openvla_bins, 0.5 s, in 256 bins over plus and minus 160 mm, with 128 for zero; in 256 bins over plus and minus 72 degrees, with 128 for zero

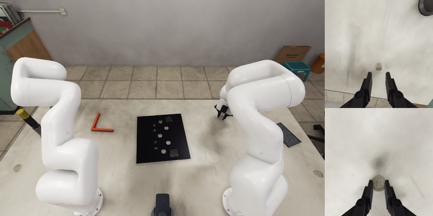R 379 47 992, 0 66 75, 80 44 -39, 25. L -626 -10 991, 0 66 75, -98 16 -14, 29. Camera 806, 0 -66 -75

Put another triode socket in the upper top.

128 122 120 128 128 128 37 128 128 128 128 128 128 82
